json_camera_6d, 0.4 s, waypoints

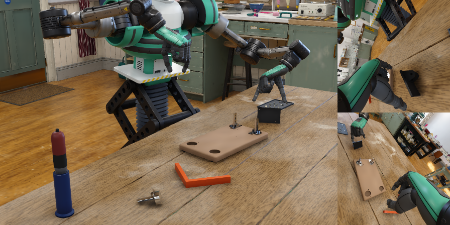R 26 -137 1419, 2 95 31, 100 1 -9, 15, tips 15 26 124, 15 69 126, 6 43 74, -10 40 66, -22 39 59. L 389 -52 1770, -7 99 -11, 98 5 -20, 70, tips 15 12 123, 15 -104 124, 6 -43 74, -10 -41 66, -22 -39 59. Base. Camera 594, -1 -95 -31
{"right": {"position": [0.026, -0.137, 1.419], "rotation": [0.088, -0.314, 0.945, 0.996, 0.011, -0.089], "gripper": 0.015, "thumb": [0.015, 0.026, 0.124], "index": [0.015, 0.069, 0.126], "middle": [0.006, 0.043, 0.074], "ring": [-0.010, 0.040, 0.066], "little": [-0.022, 0.039, 0.059]}, "left": {"position": [0.389, -0.052, 1.770], "rotation": [0.188, 0.125, 0.974, 0.980, 0.048, -0.195], "gripper": 0.070, "thumb": [0.015, 0.012, 0.123], "index": [0.015, -0.104, 0.124], "middle": [0.006, -0.043, 0.074], "ring": [-0.010, -0.041, 0.066], "little": [-0.022, -0.039, 0.059]}, "base": [0.000, 0.000, 0.000]}

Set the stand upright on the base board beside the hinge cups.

{"right": {"position": [0.026, -0.137, 1.419], "rotation": [0.088, -0.314, 0.945, 0.996, 0.011, -0.089], "gripper": 0.015, "thumb": [0.015, 0.026, 0.125], "index": [0.015, 0.068, 0.126], "middle": [0.006, 0.044, 0.074], "ring": [-0.010, 0.041, 0.066], "little": [-0.021, 0.039, 0.059]}, "left": {"position": [0.394, -0.016, 1.787], "rotation": [0.184, 0.128, 0.975, 0.981, 0.038, -0.190], "gripper": 0.070, "thumb": [0.015, 0.011, 0.124], "index": [0.015, -0.105, 0.124], "middle": [0.006, -0.044, 0.073], "ring": [-0.010, -0.041, 0.066], "little": [-0.022, -0.040, 0.058]}, "base": [0.000, 0.000, 0.000]}
